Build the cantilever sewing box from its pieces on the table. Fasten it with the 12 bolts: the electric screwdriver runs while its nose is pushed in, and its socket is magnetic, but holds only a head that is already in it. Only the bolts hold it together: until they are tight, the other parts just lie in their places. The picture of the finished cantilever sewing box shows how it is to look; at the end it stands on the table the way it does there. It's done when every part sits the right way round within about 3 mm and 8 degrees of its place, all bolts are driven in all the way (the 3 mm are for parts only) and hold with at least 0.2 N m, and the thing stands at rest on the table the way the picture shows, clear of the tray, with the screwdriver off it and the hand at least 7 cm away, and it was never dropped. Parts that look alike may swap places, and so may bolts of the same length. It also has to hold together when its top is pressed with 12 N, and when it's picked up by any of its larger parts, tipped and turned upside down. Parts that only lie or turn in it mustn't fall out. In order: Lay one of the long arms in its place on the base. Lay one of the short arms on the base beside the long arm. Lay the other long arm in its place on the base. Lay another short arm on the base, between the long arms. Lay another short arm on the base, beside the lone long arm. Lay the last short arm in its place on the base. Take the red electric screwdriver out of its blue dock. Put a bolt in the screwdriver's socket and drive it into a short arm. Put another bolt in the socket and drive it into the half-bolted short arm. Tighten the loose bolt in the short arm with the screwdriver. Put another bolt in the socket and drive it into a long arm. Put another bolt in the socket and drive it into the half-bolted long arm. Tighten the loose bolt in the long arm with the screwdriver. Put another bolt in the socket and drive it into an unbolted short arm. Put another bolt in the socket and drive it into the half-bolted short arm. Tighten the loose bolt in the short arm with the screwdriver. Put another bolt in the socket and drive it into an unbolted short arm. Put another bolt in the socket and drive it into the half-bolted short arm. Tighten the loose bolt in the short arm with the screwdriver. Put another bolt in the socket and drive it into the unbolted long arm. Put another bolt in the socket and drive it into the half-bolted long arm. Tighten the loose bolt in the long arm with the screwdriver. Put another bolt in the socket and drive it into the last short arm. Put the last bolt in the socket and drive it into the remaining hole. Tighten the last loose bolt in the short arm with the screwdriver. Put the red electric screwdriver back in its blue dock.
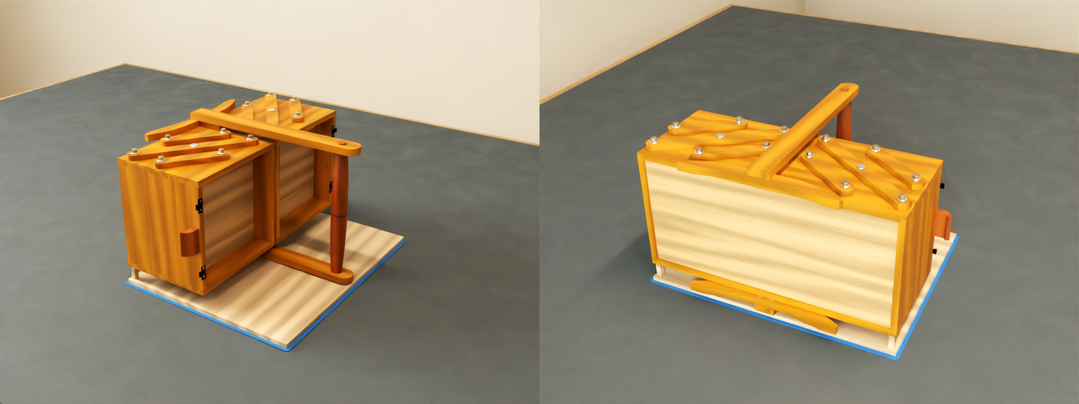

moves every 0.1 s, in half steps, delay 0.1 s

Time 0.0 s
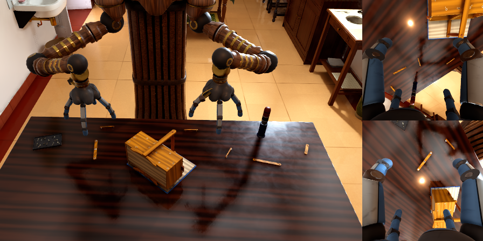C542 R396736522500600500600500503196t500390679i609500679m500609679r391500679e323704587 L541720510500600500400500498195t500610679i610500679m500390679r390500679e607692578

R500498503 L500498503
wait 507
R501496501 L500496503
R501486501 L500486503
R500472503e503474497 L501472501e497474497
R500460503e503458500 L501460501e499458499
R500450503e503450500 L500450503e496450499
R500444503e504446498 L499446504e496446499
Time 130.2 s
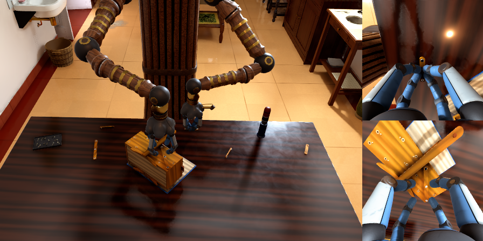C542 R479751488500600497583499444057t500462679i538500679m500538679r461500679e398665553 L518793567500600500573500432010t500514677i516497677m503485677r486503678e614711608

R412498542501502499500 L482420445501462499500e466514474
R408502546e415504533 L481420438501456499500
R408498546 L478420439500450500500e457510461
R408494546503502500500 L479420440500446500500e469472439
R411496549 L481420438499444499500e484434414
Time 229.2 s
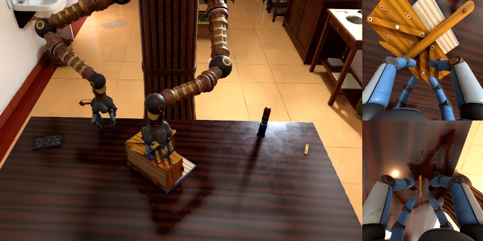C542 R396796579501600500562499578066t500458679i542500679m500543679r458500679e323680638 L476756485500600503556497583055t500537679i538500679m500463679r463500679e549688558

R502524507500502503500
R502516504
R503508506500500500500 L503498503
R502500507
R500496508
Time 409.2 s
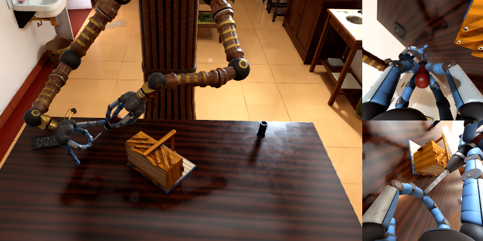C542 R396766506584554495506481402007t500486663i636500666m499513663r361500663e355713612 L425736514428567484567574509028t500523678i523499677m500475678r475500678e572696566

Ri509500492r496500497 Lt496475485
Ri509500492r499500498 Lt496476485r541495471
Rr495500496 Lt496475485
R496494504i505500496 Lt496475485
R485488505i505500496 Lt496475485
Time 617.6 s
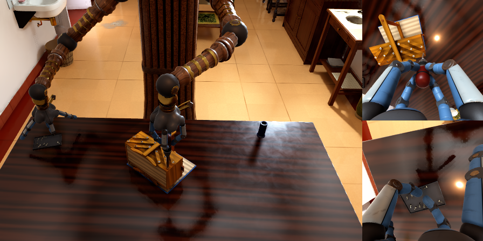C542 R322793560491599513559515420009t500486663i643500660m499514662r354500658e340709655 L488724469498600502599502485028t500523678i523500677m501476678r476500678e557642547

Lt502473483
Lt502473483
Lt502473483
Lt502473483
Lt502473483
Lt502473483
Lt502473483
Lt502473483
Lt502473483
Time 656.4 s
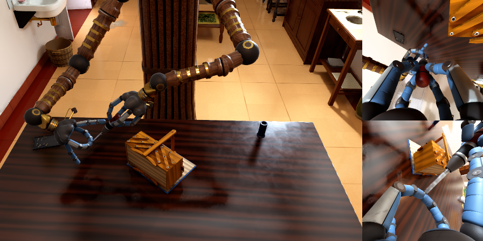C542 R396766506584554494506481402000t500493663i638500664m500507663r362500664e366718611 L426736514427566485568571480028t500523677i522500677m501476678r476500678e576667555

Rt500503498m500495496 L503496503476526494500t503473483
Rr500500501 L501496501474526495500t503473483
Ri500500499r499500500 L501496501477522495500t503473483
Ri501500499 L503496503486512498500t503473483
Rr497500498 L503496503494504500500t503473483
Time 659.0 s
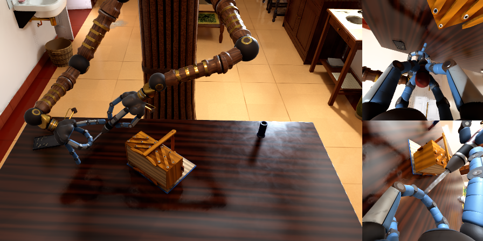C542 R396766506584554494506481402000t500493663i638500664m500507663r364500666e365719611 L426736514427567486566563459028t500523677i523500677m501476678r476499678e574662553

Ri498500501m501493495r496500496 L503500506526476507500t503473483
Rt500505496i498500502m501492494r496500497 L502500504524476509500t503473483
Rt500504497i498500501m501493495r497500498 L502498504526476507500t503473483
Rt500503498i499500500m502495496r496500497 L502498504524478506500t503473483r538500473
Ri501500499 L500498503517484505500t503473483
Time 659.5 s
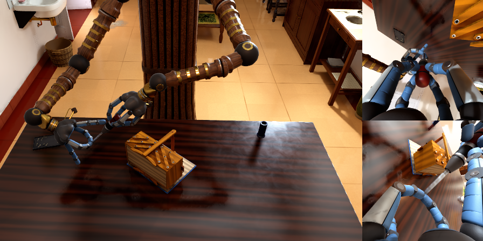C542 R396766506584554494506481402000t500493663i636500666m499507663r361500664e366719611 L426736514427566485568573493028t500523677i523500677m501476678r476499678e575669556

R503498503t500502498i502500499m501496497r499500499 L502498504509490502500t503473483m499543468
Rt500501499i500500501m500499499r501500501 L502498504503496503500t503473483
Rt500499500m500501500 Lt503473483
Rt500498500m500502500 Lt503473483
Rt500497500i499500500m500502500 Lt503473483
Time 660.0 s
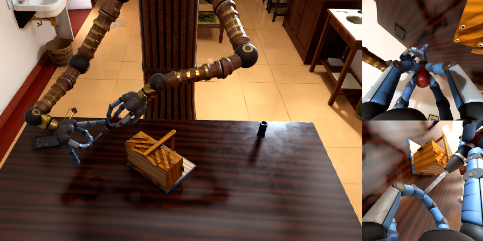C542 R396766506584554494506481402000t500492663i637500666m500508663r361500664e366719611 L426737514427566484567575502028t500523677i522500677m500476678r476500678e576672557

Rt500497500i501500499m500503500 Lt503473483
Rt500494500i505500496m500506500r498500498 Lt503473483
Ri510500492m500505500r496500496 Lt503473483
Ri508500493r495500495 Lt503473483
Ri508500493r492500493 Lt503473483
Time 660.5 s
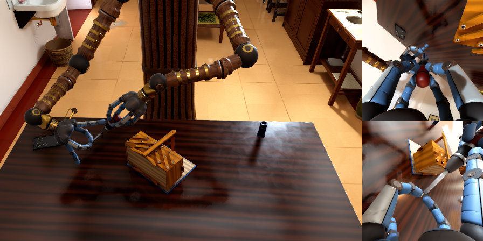C542 R396766506584554494506481402009t500486663i639500664m500514663r362500664e366719611 L426736514426566484567575501028t500523678i522500677m500476678r476500678e576672557

Ri505500496r493500494 Lt503473483
Ri508500493 Lt503473483
R497496503i505500496r495500496 Lt503473483
R486488503 Lt503473483
R473484508497498503500r498500498e480484495 L507496504t503473483
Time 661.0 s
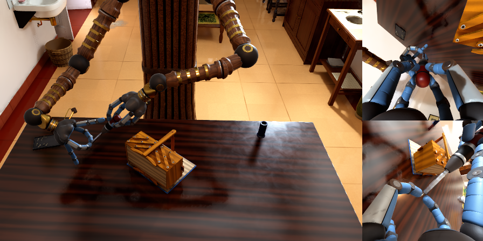C542 R395766506584554494506481402010t500485663i646500658m500515663r355500659e365719611 L426737514426566484567575501028t500523678i522500677m500476678r476500678e576672557

R458490519493496507500r499500499 L521494503t503473483e513490501
R443500529489492515500 L538488503501498499500t503473483
R431510542484486523500i502500498 L551474501507494493500t503473483
R424518550481480529500 L555458499515488487500t503473483
R418522550479476532500 L553438492522482479500t503473483r538499473e506426481
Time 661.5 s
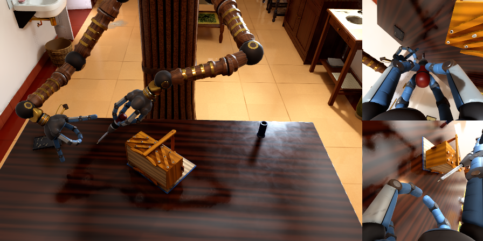C542 R379767513576565494517472405010t500485663i644500659m500515663r354500658e360717616 L434733514430569484569572507028t500523678i522500677m500476678r476500678e581669558

R416522550477472536500 L550430487527478473500t503473483
R414522551479470538500e467490535 L550432484527474471500t503473483
R417520551480468539500 L553440484526472469500t503473483
R420520551482464540500 L559448484524470468500t503473483e472416483
R421520550486462542500e475486536 L563456482523468469500t503473483
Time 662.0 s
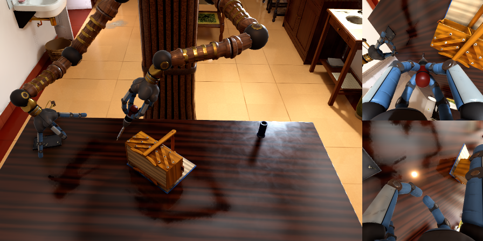C542 R355775527552586496552465422010t500485663i644500659m500515663r354500658e352716628 L449718510453588489579547539028t500523678i522500677m500476678r476500678e581647553

R421522550489462541500 L567466480519468468500t503473483i462501473
R420522551490460540500 L571474479517468467500t503473483
R421524550493460537500 L571482479516470468500t503473483
R421522550496462537500e476486538 L567486480512472473500t503473483e473462494
R423520548498466534500 L562488481508476477500t503473483
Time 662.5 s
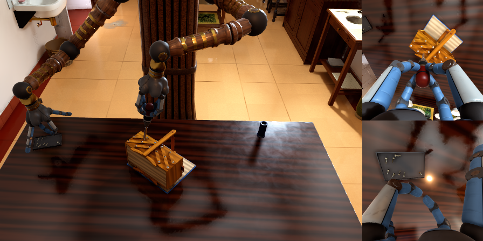C542 R331782540518598500586484453010t500485663i644500659m500515663r354500658e346714641 L469712504483598496572516568028t500523678i522500677m501476678r476500678e576630551

R428518545500470530500 L555494485506482481500t503473483
R438518541501476523500 L541508491505486486500t503473483
R448518536502482518500 L525518493501490490500t503473483
R461522527502486515500 L511520500500496494500t503473483e483504495
R475526515500490511500 L504514501t503473483
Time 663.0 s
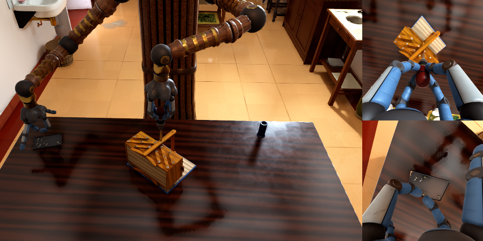C542 R312788551496600501597505475010t500485663i644500659m500515663r354500658e342712651 L480714501496600499563503578028t500523678i522500677m501476678r476500678e574626551

R490524507 L501504501t503473483
R499518504 L503498503t503473483r538500473
Lt503473483
R504500501 Lt503473483
Lt503473483
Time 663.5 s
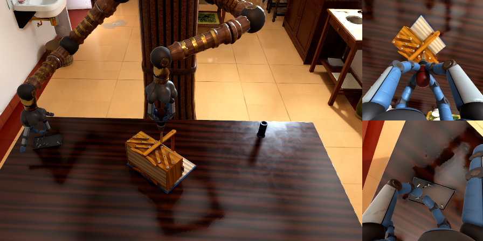C542 R309793552492600501597508479010t500485663i644500659m500515663r354500658e342712652 L480716501497600499563503577028t500523678i522500677m501476678r476500678e573627551

Lt503473483
Lt503473483
Lt503473483i462500473
Lt503473483
Lt503473483
Lt503473483
Lt503473483
Lt503473483
Lt503473483
Lt503473483
Lt503473483
Lt503473483
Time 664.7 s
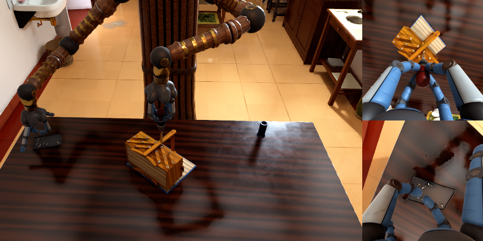C542 R309794552492600501597508478010t500485663i644500659m500515663r354500658e343713652 L480716501497600499563503577028t500523678i522500677m501476678r476500678e573627551

Lt503473483
Lt503473483
Lt503473483
Lt503473483
Lt503473483
Lt503473483
Lt503473483
Lt503473483
Lt503473483m499542469
Lt503473483
Lt503473483
Lt503473483
Lt503473483i462501473
Lt503473483
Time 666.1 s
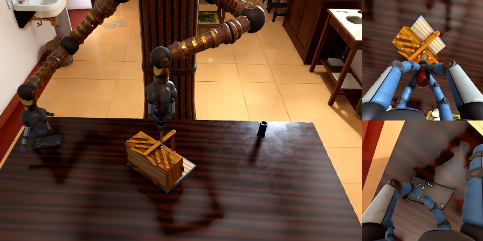C542 R309794552492600501597508478010t500485663i644500659m500515663r354500658e343713652 L480716501497600499563503577028t500523678i522499677m500476678r476500678e573627551

Lt503473483
Lt503473483
Lt503473483
Lt503473483
Lt503473483
Lt503473483
Lt503473483
Lt503473483
Lt503473483
Lt503473483
Lt503473483
Lt503473483
Lt503473483
Lt503473483
Lt503473483
Lt503473483
Lt503473483
Lt503473483
Lt503473483
Lt503473483
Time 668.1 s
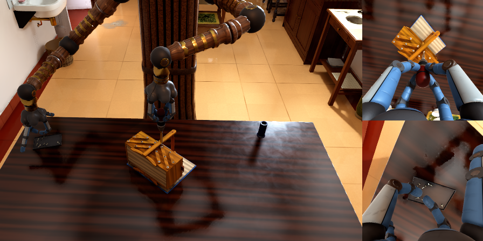C542 R309794552492600501597508478010t500485663i644500659m500515663r354500658e343713652 L480716501497600499563503577028t500523678i522500677m500476678r476500678e573627551

Lt503473483
Lt503473483
Lt503473483
L503498503t503473483
L503502503t503473483
L504506504t503473483
L504508504t503473483
L506508503t503473483
L504508501t503473483
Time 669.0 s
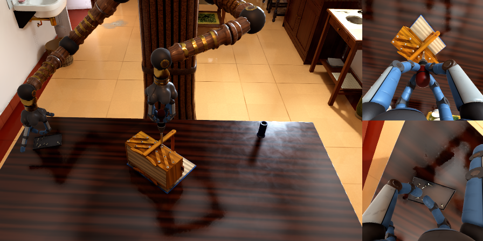C542 R309794552492600501597508478010t500485663i644500659m500515663r354500658e343713652 L480718501497600499563503577028t500523678i522500677m500476678r476500678e574628551

L503504503t503473483
Lt503473483
Lt503473483
Lt503473482
Lt503473482
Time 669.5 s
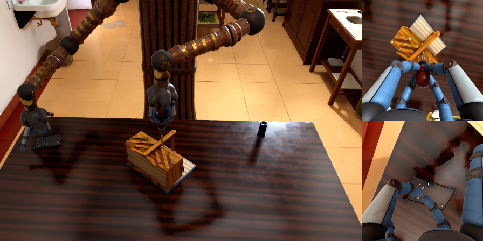C542 R309794552492600501597508478010t500485663i644500659m500515663r354500658e343713652 L481720501497600499563503577028t500523678i522500677m500476678r476500678e574629551

Lt503473483
Lt503473483
Lt503473483
Lt503473482
Lt503473482
Lt503473483
Lt503473483
Lt503473483
Lt503473482
Lt503473482
Lt503473483
Lt503473483
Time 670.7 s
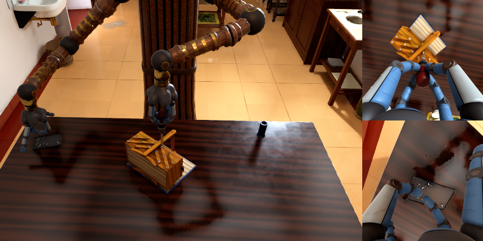C542 R309794552492600501597508478010t500485663i644500659m500515663r354500658e343713652 L481720501497600499563503577028t500523678i522500677m500476678r476500678e574629551

Lt503473483
Lt503473482
Lt503473482
Lt503473482
Lt503473483
Lt503473483
Lt503473482
Lt503473482
Lt503473482
Lt503473483
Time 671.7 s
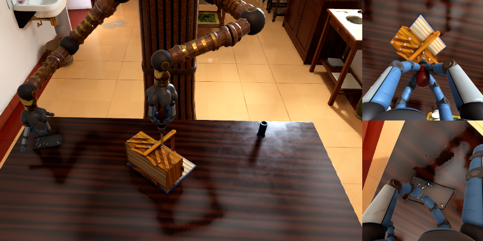C542 R309794552492600501597508478010t500485663i644500659m500515663r354500658e343713652 L481720501497600499563503577028t500523678i522500677m500476678r476500678e574629551

Lt503473483
Lt503473482
Lt503473482
Lt503473482
Lt503473483
Lt503473483
Lt503473482
Lt503473482
Lt503473482
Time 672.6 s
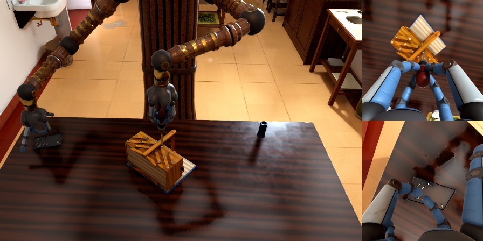C542 R309794552492600501597508478010t500485663i644500659m500515663r354500658e343713652 L481720501497600499563503577028t500523678i522500677m500476678r476500678e574629551

Lt503473483
Lt503473483
Lt503473482
L501500501t503473482
L500502503t503473482
L500502503t503473482
L502500504t503473483
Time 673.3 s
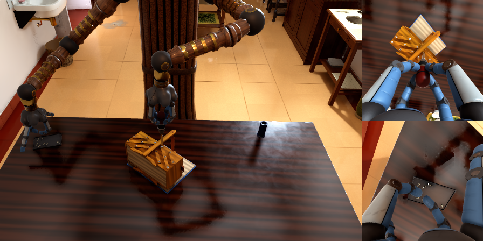C542 R309794552492600501597508478010t500485663i644500659m500515663r354500658e343713652 L480721501497600499563503577028t500523678i522500677m500476678r476500678e574629551

L503500503t503473483
Lt503473482
L501498501t503473482
L501500501t503473482
L503502503t503473482
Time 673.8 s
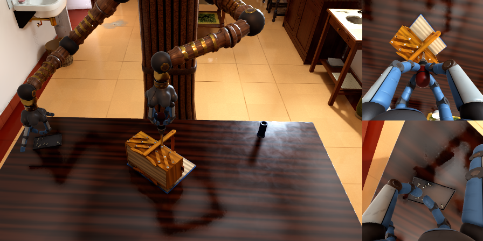C542 R310793552492600501597508478010t500485663i644500659m500515663r354500658e343713652 L480721501497600499563503577028t500523678i522500677m500476678r476500678e573630550

Lt503473482
L502500504t503473482
L502502504t503473483
L503502503t503473483
L503500503t503473482
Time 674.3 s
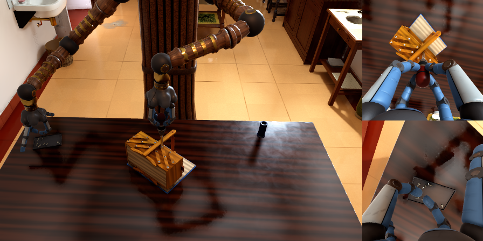C542 R310794552492600501597508478010t500485663i644500659m500515663r354500658e343713652 L480723501497600499563503577028t500523678i522500677m500476678r476500678e573631550

Lt503473482
Lt503473482
Lt503473482
Lt503473483
Lt503473483
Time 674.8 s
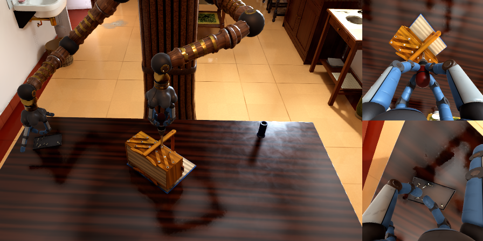C542 R310794552492600501597508478010t500485663i644500659m500515663r354500658e343713652 L480723501497600499563503577028t500523677i522500677m500476678r476500678e573631550

Lt503473482
Lt503473482
Lt503473482
Lt503473483
Lt503473483
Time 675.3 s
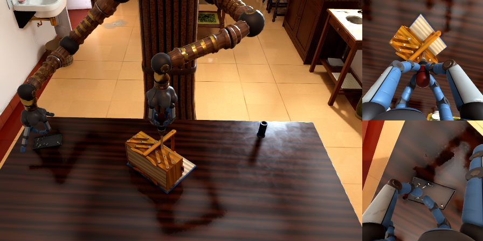C542 R309794552492600501597508478010t500485663i644500659m500515663r354500658e343713652 L480723501497600499563503577028t500523677i522500677m500476678r476500678e573631550

Lt503473482
Lt503473482
Lt503473482
Lt503473483
Lt503473483
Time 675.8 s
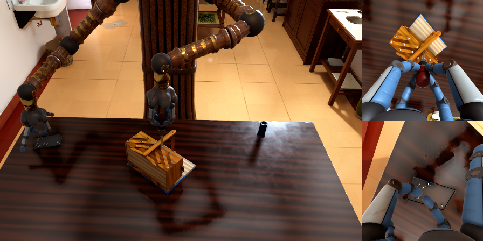C542 R309794552492600501597508478010t500485663i644500659m500515663r354500658e343713652 L480723501497600499563503577028t500523677i522500677m500476678r476500678e573631550

Lt503473482
Lt503473482
Lt503473482
Lt503473483
Lt503473483
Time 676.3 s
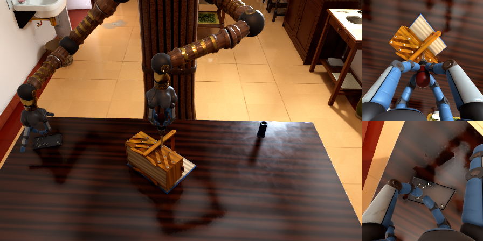C542 R309794552492600501597508478010t500485663i644500659m500515663r354500658e343713652 L480723501497600499563503577028t500523677i522500677m500476678r476500678e573631550

Lt503473482
Lt503473482
Lt503473482
Lt503473483
Lt503473483
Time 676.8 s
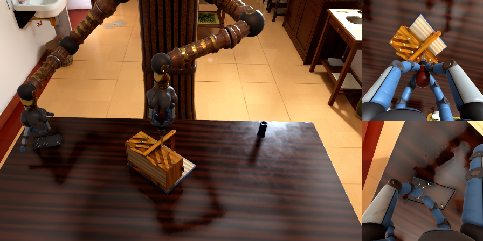C542 R309794552492600501597508478010t500485663i644500659m500515663r354500658e343713652 L480723501497600499563503577028t500523677i522500677m500476678r476500678e573631550

Lt503473482
Lt503473482
Lt503473482
L501494501t503473483
L503490503t503473483
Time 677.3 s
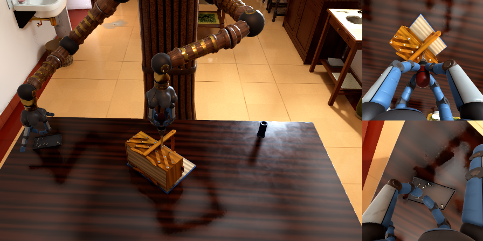C542 R309794552492600501597508478010t500485663i644500659m500515663r354500658e343713652 L480723501497600499563503577028t500523677i522500677m500476678r476500678e573631550

Lt503473482e491494498
Lt503473482
Lt503473482
Lt503473483
L501496501t503473483
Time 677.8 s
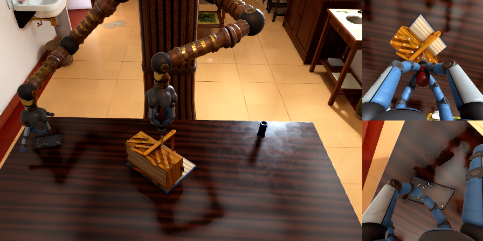C542 R310794552492600501597508478010t500485663i644500659m500515663r354500658e343712652 L480722501497600499563503577028t500523677i522500677m500476678r476500678e573630550

Lt503473482
Lt503473482
Lt503473482
Lt503473483
Lt503473483
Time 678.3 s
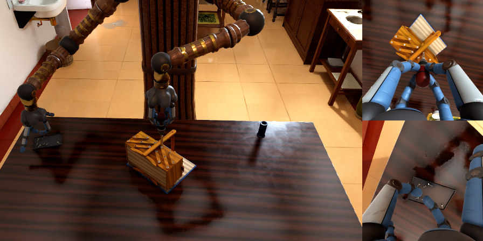C542 R309794552492600501597508478010t500485663i644500659m500515663r354500658e343712652 L480722501497600499563503577028t500523677i522500677m500476678r476500678e573630550

Lt503473483
Lt503473482
Lt503473482
Lt503473482
Lt503473483
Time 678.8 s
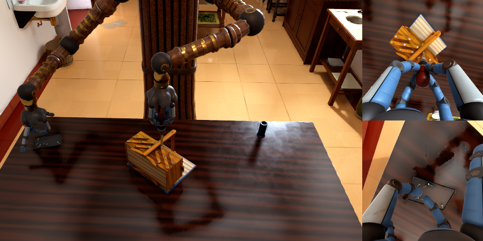C542 R309794552492600501597508478010t500485663i644500659m500515663r354500658e343712652 L480722501497600499563503577028t500523677i522500677m500476678r476500678e573630550

Lt503473483
Lt503473483
Lt503473482
Lt503473482
Lt503473482
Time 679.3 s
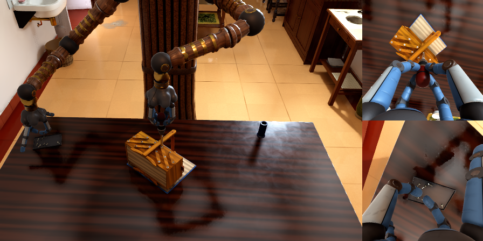C542 R309794552492600501597508478010t500485663i644500659m500515663r354500658e343712652 L480722501497600499563503577028t500523677i522500677m500476678r476500678e573630550

Lt503473483
Lt503473483
Lt503473483
Lt503473482
Lt503473482
